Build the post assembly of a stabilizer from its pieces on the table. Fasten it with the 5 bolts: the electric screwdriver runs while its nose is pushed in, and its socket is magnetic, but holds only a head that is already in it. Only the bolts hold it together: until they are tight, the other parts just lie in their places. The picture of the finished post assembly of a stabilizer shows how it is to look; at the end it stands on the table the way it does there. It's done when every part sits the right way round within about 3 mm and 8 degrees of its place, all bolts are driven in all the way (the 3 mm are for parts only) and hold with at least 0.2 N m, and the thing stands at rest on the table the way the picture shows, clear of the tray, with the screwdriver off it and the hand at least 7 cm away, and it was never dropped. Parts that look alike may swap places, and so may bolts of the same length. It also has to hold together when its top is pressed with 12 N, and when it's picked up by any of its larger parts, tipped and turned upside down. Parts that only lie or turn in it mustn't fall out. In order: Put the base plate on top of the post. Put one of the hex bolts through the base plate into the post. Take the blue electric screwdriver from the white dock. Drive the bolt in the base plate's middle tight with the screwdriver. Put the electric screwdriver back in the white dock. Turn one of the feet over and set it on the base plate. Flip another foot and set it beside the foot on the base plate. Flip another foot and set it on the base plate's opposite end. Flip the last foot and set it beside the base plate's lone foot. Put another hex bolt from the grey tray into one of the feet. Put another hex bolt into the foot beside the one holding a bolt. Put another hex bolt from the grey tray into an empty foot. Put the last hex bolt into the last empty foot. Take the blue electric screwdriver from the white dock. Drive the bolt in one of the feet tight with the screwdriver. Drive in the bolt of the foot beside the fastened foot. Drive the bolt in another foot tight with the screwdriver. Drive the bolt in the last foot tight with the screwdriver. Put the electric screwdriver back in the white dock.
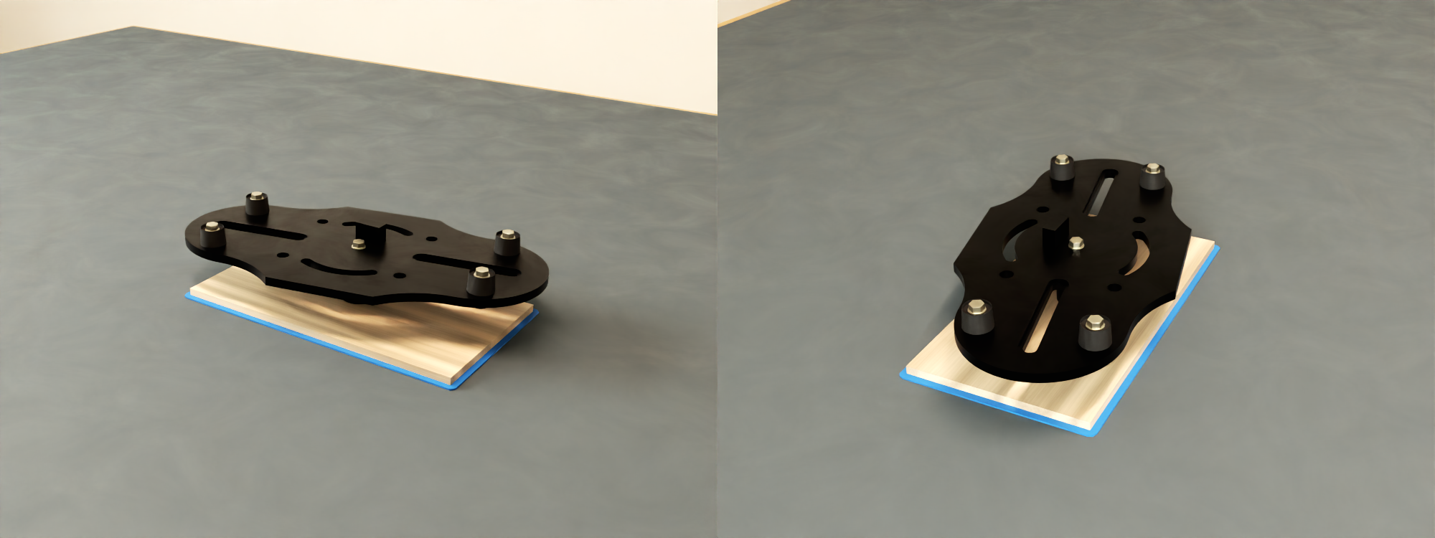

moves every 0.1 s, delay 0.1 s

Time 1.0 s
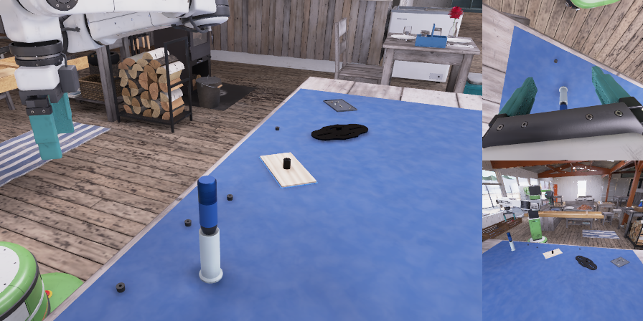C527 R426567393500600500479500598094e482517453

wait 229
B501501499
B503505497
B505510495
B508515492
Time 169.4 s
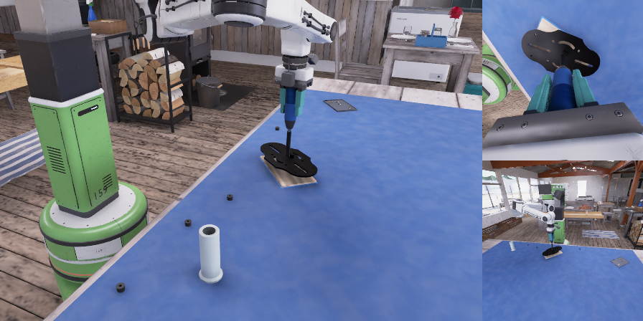C527 R537596508499600499584500446035e501514439

hold
hold
hold
R499503500
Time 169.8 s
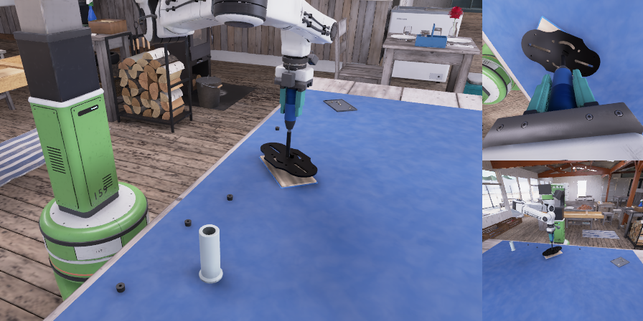C527 R537596508499600499584500446035e501514439

hold
hold
R500504500
hold
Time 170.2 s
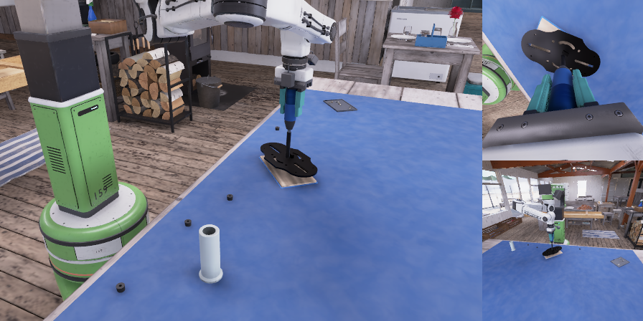C527 R537596508499600499584500446035e501514439

hold
hold
hold
R500504500501500500466
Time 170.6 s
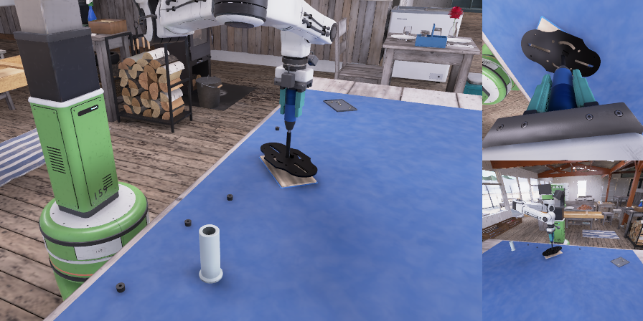C527 R537597508499600498584500446034e501514439

R500503500
hold
hold
R500504500
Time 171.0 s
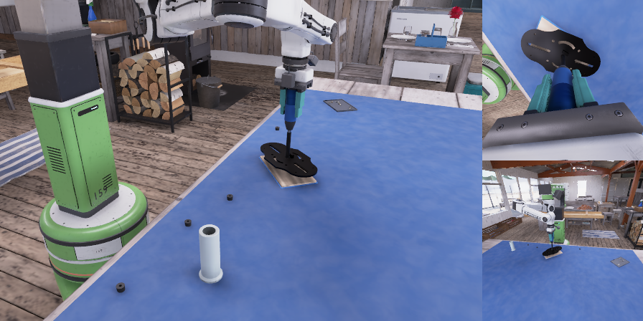C527 R537597508499600499584500446034e501515439

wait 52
R500503501
R500500500
R500497500
R500494499
R499491499
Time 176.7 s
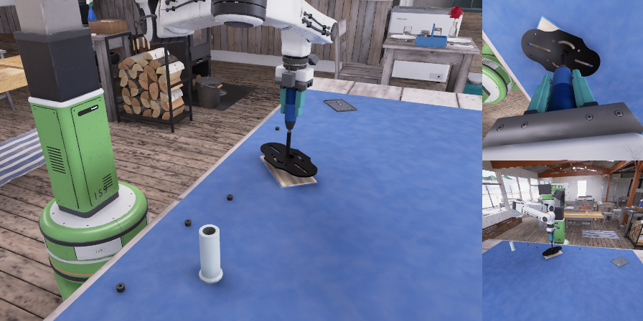C527 R537596508499600499584500446034e500514439

R497485496
R495480491
R493477485
R490475479
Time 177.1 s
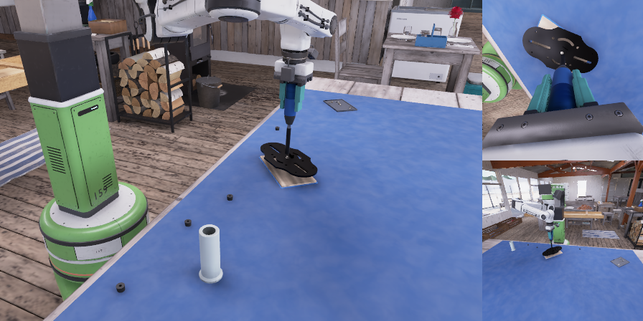C527 R536590505499600499584500446034e494510436

R486474471
R484475465
R481478459
R479482455e444491487
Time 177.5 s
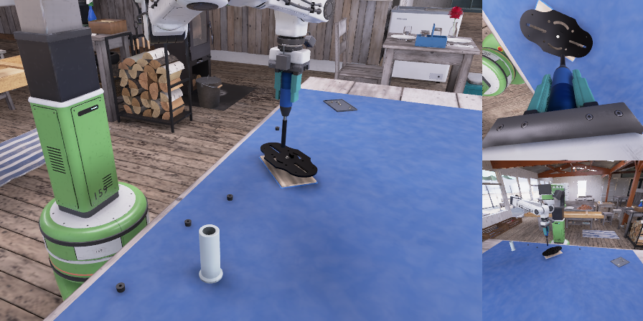C527 R531580495499600500584500446034e481505432

R478485452
R478487452
R478490451
R479491451
